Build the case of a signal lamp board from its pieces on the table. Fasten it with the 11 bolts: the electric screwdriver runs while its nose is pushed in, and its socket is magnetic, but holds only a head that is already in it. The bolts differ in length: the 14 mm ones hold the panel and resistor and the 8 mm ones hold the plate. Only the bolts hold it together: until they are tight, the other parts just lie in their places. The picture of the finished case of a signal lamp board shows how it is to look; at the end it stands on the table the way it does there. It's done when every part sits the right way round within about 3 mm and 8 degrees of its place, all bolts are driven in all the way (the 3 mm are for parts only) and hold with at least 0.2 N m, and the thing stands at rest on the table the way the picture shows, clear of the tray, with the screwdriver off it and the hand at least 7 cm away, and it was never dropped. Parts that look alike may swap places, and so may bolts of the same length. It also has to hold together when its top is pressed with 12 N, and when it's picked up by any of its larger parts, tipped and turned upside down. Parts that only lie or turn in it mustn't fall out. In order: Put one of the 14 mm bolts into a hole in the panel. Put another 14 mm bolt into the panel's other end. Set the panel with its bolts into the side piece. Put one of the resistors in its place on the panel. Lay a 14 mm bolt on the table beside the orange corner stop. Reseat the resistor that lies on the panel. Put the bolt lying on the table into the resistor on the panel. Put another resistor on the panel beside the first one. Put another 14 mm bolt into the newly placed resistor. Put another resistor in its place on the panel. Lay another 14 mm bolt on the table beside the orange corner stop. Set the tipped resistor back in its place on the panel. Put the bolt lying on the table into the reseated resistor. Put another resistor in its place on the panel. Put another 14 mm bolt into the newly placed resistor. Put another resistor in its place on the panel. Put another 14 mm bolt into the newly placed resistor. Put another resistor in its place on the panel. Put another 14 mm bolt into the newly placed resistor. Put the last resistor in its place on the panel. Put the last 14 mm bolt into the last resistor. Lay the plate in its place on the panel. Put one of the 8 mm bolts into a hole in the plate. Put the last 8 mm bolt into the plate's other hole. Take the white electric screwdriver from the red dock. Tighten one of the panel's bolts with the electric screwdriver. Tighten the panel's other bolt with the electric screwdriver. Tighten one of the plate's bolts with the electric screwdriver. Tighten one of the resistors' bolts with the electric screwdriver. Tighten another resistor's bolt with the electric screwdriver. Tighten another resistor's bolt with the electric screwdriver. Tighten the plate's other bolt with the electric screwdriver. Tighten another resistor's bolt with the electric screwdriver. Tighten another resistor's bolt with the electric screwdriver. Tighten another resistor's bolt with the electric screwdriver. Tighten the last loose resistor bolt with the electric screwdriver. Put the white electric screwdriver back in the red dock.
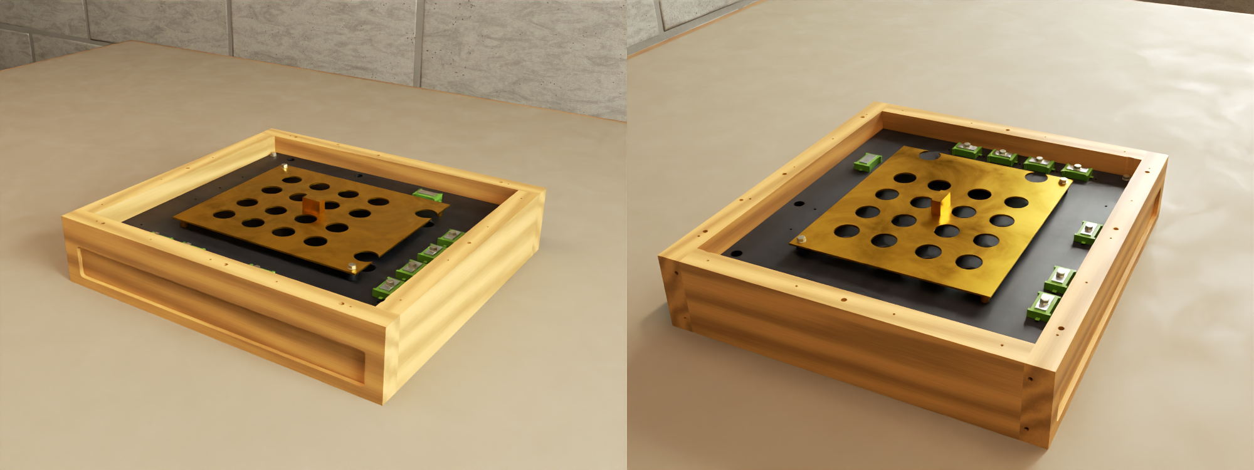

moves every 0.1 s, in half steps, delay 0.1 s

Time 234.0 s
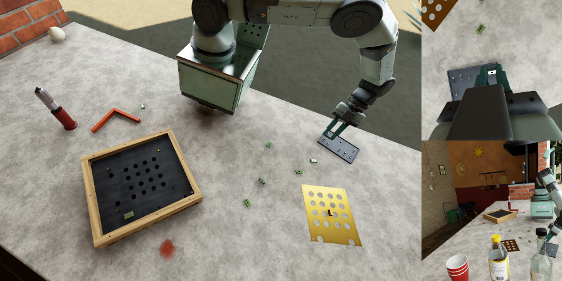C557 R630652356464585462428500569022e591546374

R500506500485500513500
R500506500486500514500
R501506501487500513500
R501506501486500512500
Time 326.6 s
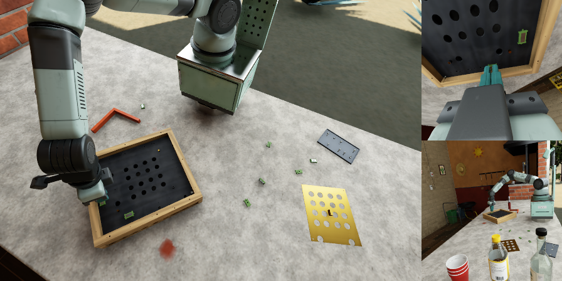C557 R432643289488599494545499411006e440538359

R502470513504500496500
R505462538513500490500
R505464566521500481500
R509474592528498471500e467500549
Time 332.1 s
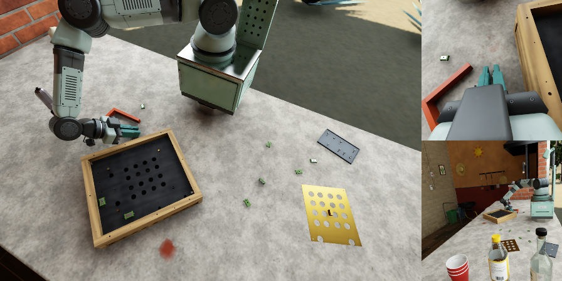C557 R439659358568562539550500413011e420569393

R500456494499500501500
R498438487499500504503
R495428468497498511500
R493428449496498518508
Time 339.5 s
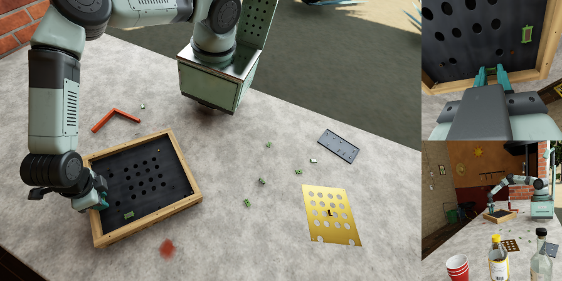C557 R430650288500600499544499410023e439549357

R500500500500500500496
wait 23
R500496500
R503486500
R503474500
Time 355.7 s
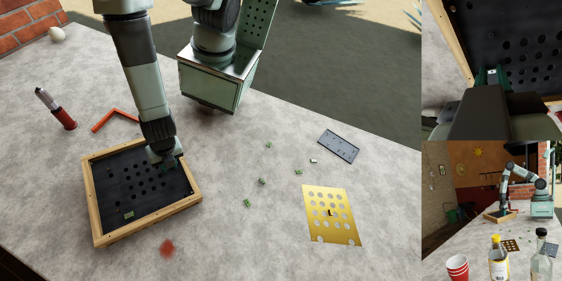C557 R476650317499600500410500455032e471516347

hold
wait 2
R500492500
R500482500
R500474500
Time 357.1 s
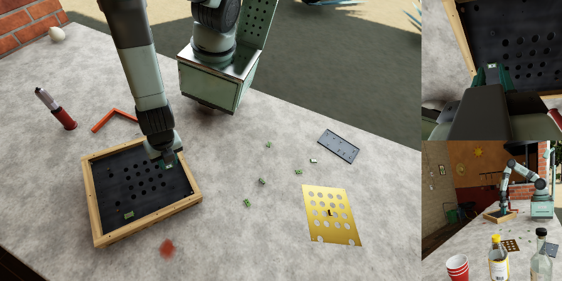C557 R476643317500600499412500452032e469511352

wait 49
R500504500
R500510500500502500500
R500512500
R500512500500502500500
R499510499500502500500
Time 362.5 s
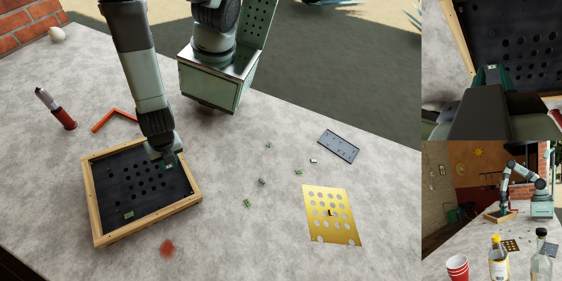C557 R476645317500600499412500453032e470512350

R499510499500502500500
R500510500500502500500
R500510500500502500500
R500508500500502500500
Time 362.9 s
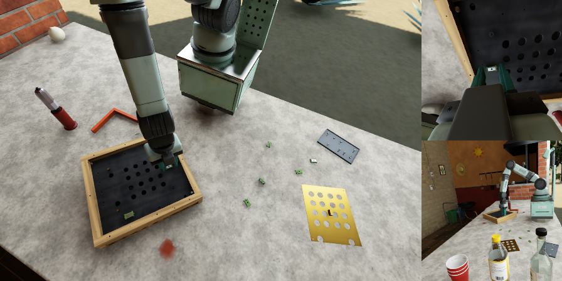C557 R476647317500600499411500454032e470514349

R501508501
R501506501
R500506500
R500506500
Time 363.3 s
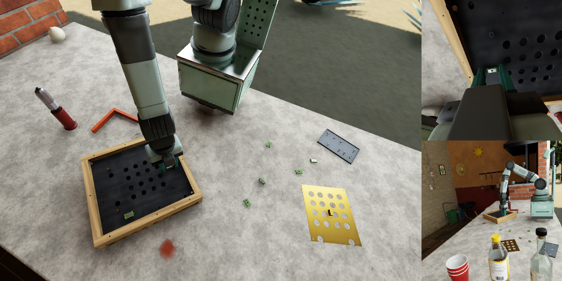C557 R476649317500600499411500455032e470515348

R500504500
R500504500
R500504500
R500504500
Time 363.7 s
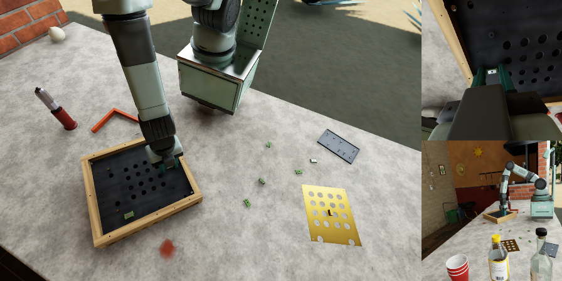C557 R476650317500600499411500455032e470516347

R500506500
R500500500
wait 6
R500498500
R500496500500502500494
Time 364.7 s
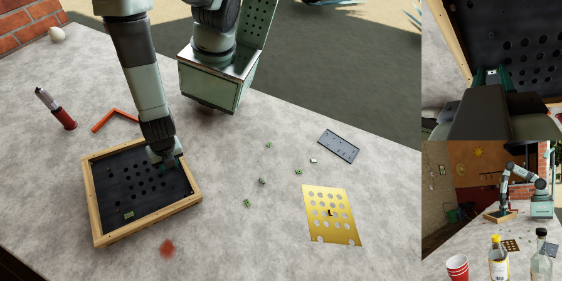C557 R476651317500600499411500455032e470516347

hold
hold
R499500501500500500494
hold
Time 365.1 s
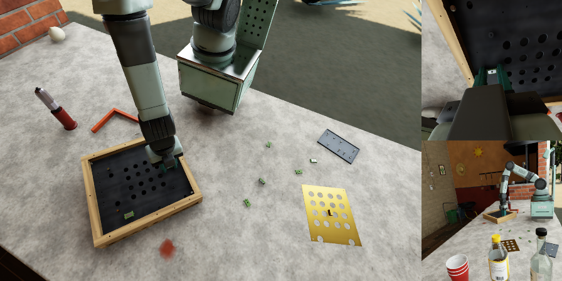C557 R476650317500600499410500456026e470516347

R500500500500500500494
hold
hold
hold
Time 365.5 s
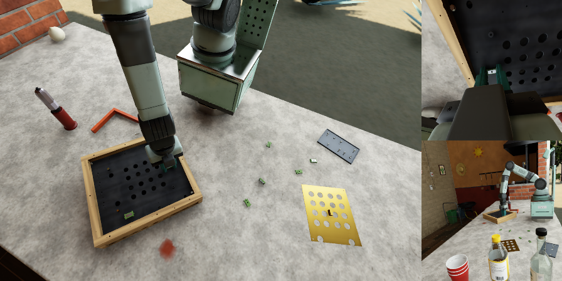C557 R476650317500600499410500456022e470516347

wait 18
R500496500
R500486500
R500474500500498500500
R497462497500496500500
R491454494500490500500
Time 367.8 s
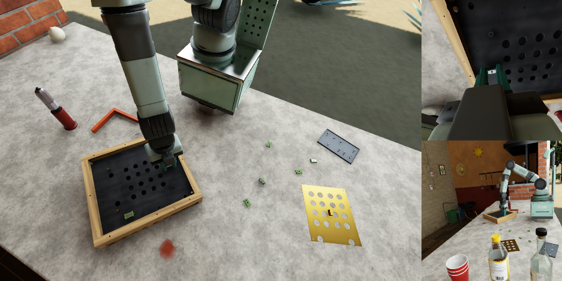C557 R476647317500600499411500455022e470513349

R473456482500474500500
R456464468500456500500
R446476464500446500500
R444484463500442500500
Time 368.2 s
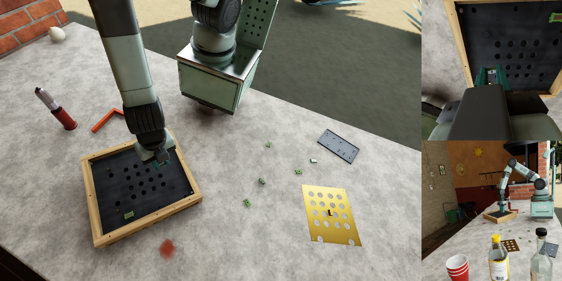C557 R470638313500600499421499438022e463510357

R443490461500442500500
R443494461500442500500
R441498463500440500500
R441502463499442501500
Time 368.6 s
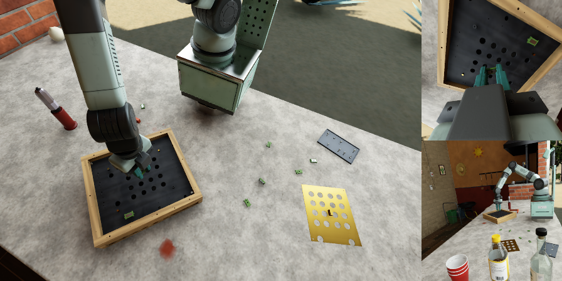C557 R457635305500600500455500411022e452517361

R443504461499442501500
R444506463500442500500
R444510463500442500500
R444516463499444501500
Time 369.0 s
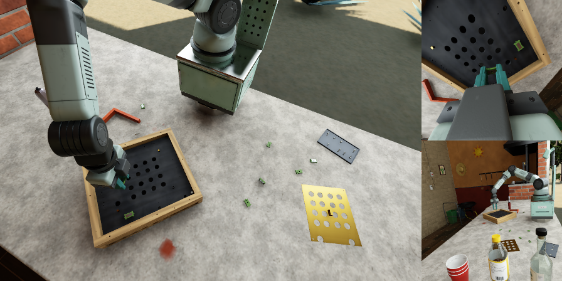C557 R445636297500600500498500400022e444528362

R446522464499446501500
R454526470499452501500
R470526479500468500500
R487522487500484500500
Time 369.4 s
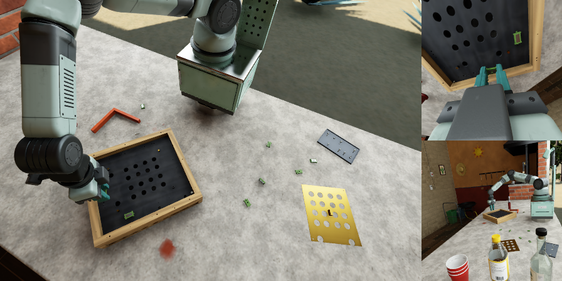C557 R433640290500600500537500407022e439540359

R494514494499494501500
R497506497499498501500
hold
R499500499
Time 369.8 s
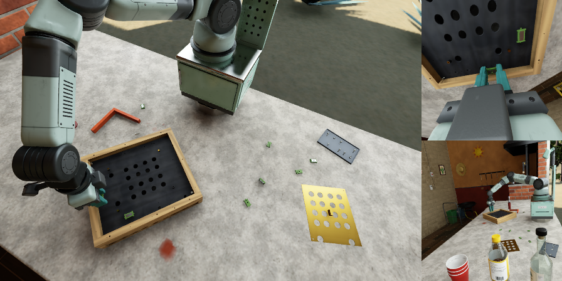C557 R431644288499600499544500410022e439544358

hold
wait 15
R500504500
R500510500
R499512499
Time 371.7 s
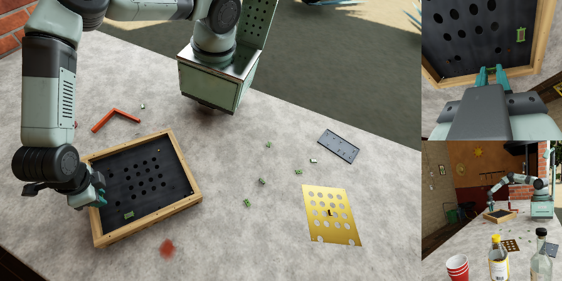C557 R431644288499600499544500410022e439544358

R499510499
R499510499501498499500
R499512499
R499510499
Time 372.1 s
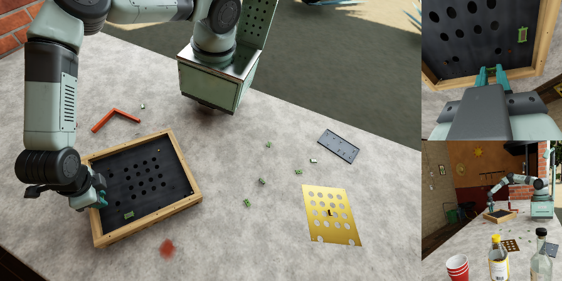C557 R430646287500600500544500410022e439547357

R499508499
R500508500
R500508500
R500506500
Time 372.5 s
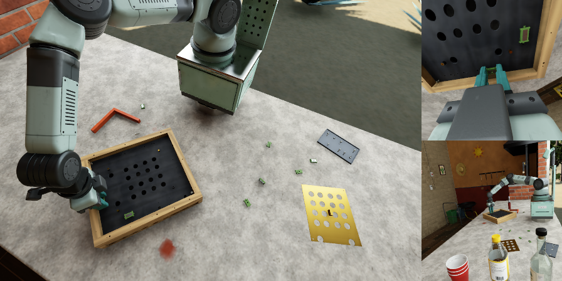C557 R430648287500600500545500411022e439548357

R500504500e496508501
R500504500
R501506501
hold
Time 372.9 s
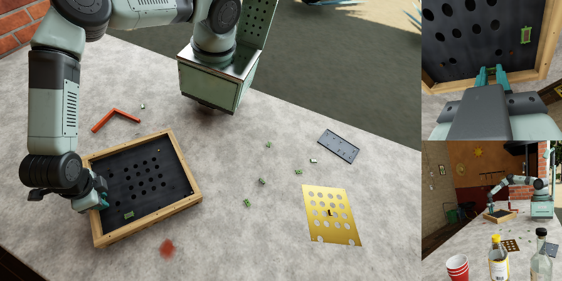C557 R430650287500600500545500411022e439550357

R500504500
R499504499
R500500500
hold
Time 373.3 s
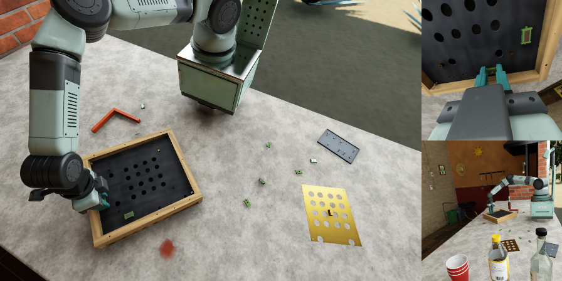C557 R430650287500600500545500411022e439550357

hold
hold
hold
hold
hold
hold
R500502500
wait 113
R500500500
hold
R500500500500500500514
R500500500500500500503
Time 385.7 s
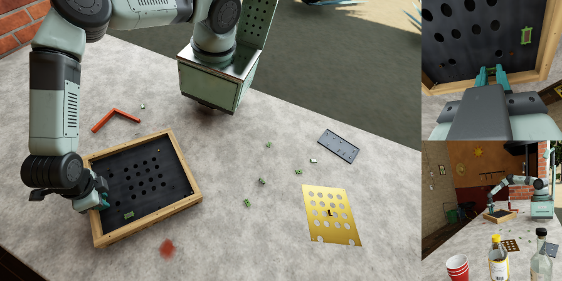C557 R430650287500600500545500411022e439550357

R500496500
R500488500
R500472503
R503452508501500499500
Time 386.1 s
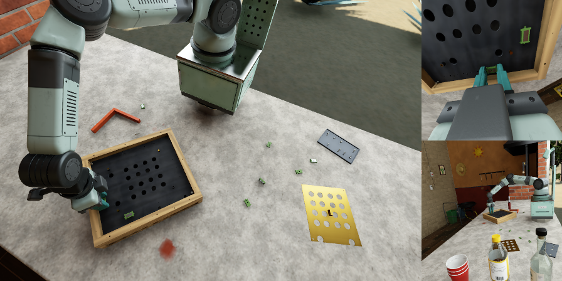C557 R430648287500600500545500411025e439549357

R505442527504502496500
R508440555508502491503
R511448580510502487493
R513462596511502483500
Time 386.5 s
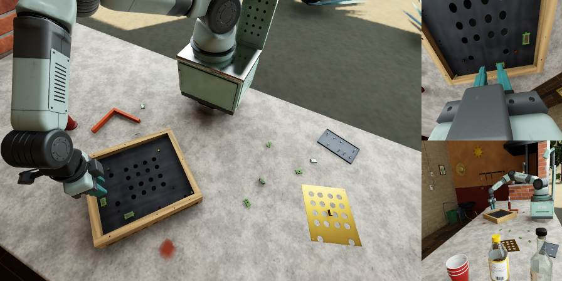C557 R432636296504600504544501410025e438539363

R512478606514502480494e472472573
R513488610514502480497
R513496607512502479494
R515506606511502477500
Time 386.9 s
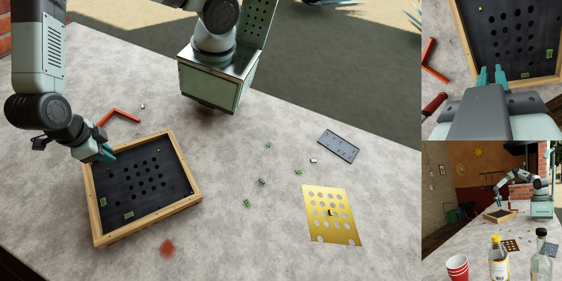C557 R435631319518598512543503410012e432531378

R513514604510502479500e473508574
R513522604508502477500
R510532599507502479500
R510546593505502480500
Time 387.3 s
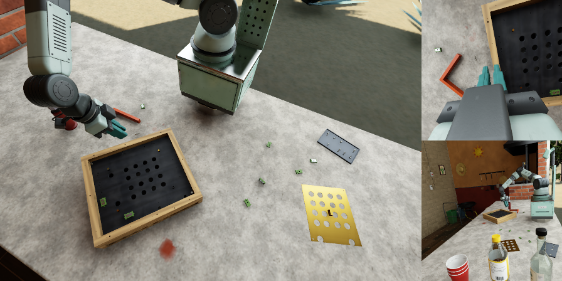C557 R437635342534592518542502409012e427532394

R511556575504502484503
R509564554504502487500
R505558532503502491500
R500542517500500497495
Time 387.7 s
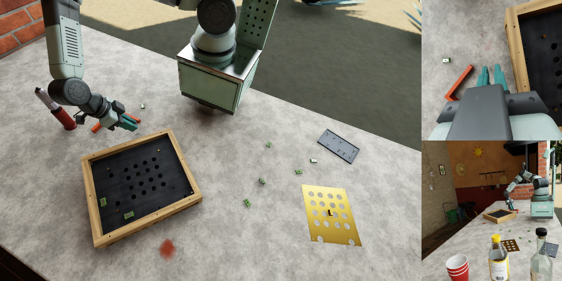C557 R440648356545587520540500409015e422540404

R500524506500500500500
R500512503
R499506501500500500500
R500502500
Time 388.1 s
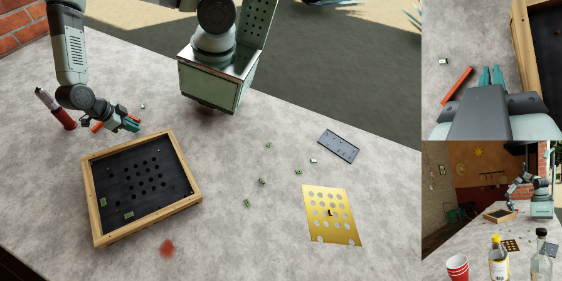C557 R440653358545587520540500408010e421545404

hold
hold
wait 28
R500502500503502494500
R500504500505502486500
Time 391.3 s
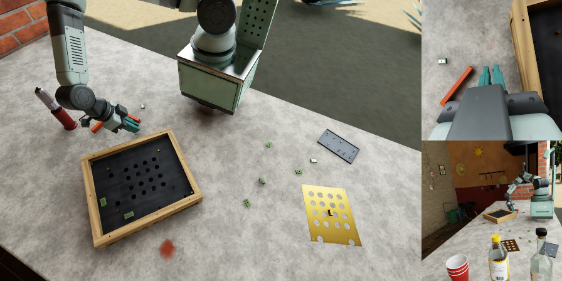C557 R440653358546587520540500408010e421545404

R499506499505502483500
R499506499507502484500
R500508500508502483500
R500508500507502481500
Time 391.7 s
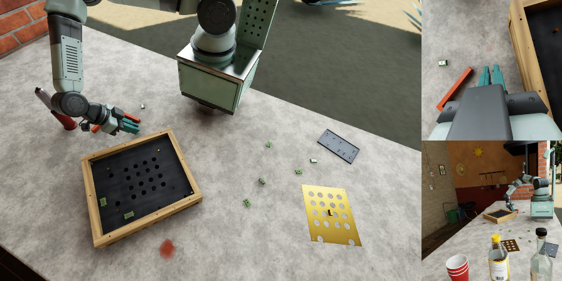C557 R439654358556579523539500408010e420552403

R499506499507502481500
R500506497508500483500
R501506499507500484500
R500504500505502486500
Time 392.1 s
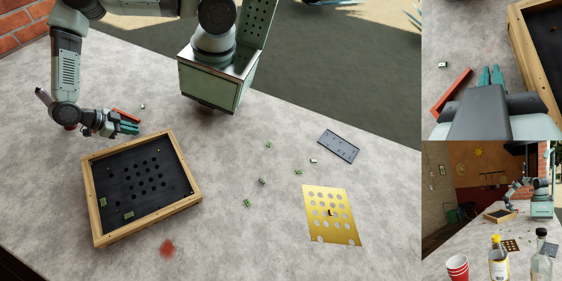C557 R439656358567570527538500407010e419560400

R500504500505502489500
R500506500504500493500
R499506499503500494500
R500506500
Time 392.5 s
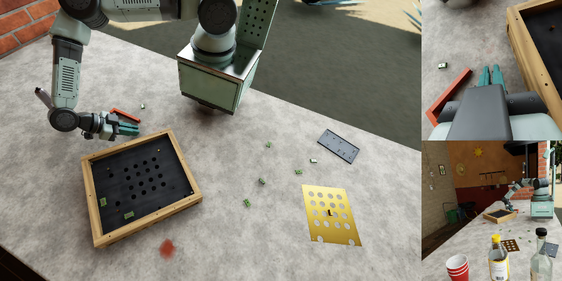C557 R439657358572563528537500407010e419566398

R499506501
R499504501
R500504500
R500506500
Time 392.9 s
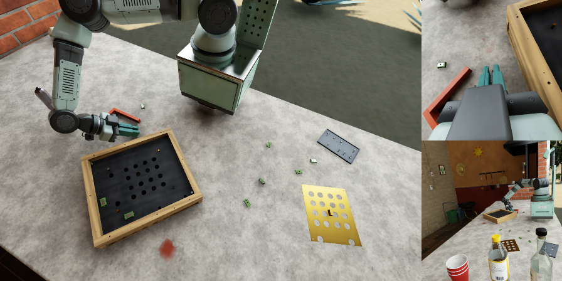C557 R439658358573562528537500407010e419568398

R500506500
R500504500
R500504500
R500506500
R500500500
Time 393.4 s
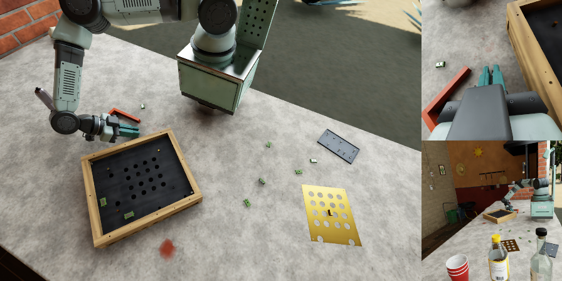C557 R439659358573562529537500407010e419568398

hold
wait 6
R500500500500500500490
hold
hold
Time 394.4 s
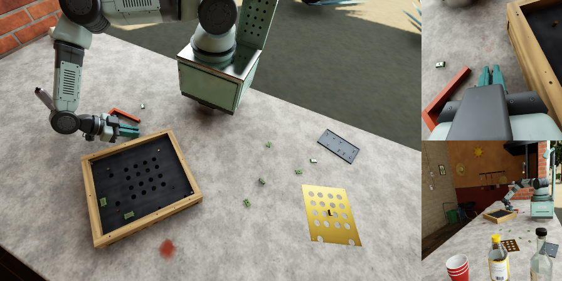C557 R439659358573563528537500407010e419568398

hold
hold
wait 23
R500492500
R500480500
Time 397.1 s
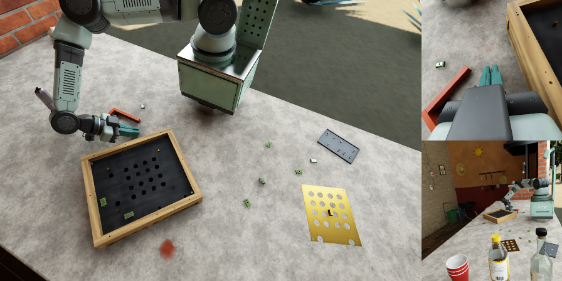C557 R439659358573562528537500407006e419568398

R500460494500500503500
R498442484500500506500
R497434466497498514500
R493436441495494526500
